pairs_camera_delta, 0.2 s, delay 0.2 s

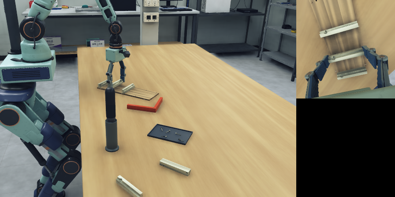R -163 -83 1533, -2 92 40, -49 34 -81, 100. Base. Camera 1330, 2 -92 -40

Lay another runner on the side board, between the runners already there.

position x=-1 y=+4 z=+2 rotation rx=+0.0 ry=-0.1 rz=+0.0 grip=-10 | base forward=+0 left=+0 turn_left=+0.0
